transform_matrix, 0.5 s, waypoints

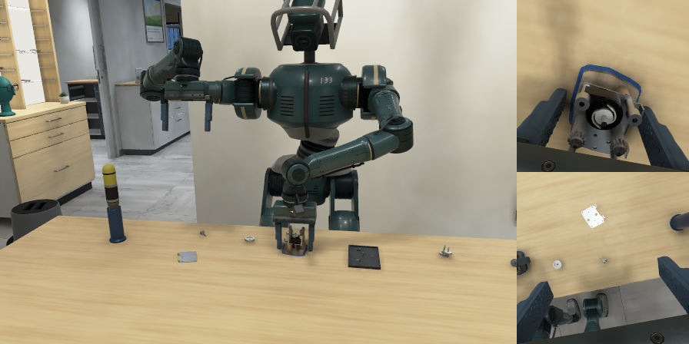R 445 -300 328, 26 0 -96, 0 -100 0, 110. L 481 -1 12, 0 0 -100, 0 -100 0, 74. Base. Camera 1528 118 530, -94 -19 -28, -19 98 -3
right matrix: 0.965 0.003 0.262 0.445 0.003 -1.000 -0.001 -0.300 0.262 0.001 -0.965 0.328; gripper: 0.110
left matrix: 1.000 -0.002 0.001 0.481 -0.002 -1.000 -0.002 -0.001 0.001 0.002 -1.000 0.012; gripper: 0.074
base: 0.000 0.000 0.000

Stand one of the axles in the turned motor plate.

right matrix: 0.965 0.003 0.262 0.445 0.003 -1.000 -0.001 -0.300 0.262 0.002 -0.965 0.328
left matrix: 1.000 -0.002 0.001 0.481 -0.002 -1.000 -0.005 -0.001 0.001 0.005 -1.000 0.086
